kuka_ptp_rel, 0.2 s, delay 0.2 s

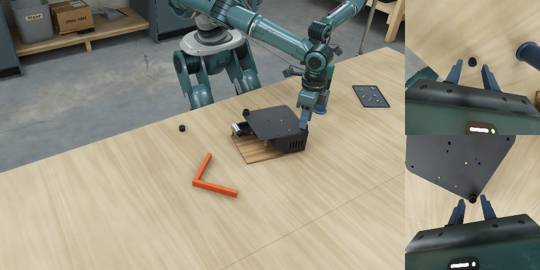R joints 98 4 -125 37 -56 77 -3, 629 -119 116, -1 0 -100, -49 87 0, 36. L joints 76 43 -93 117 75 -83 119, 379 144 41, 0 0 -100, 70 -71 0, 44. Torso joints 333. Base. Camera 1260 -852 794, -67 40 -63, 51 86 0

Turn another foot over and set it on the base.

R: PTP_REL {A1 4.26, A2 6.68, A3 -0.71, A4 11.50, A5 -1.21, A6 -2.17, A7 3.02}
L: PTP_REL {A1 -0.53, A2 -0.40, A3 -0.37, A4 -0.56, A5 -0.63, A6 0.20, A7 0.03}
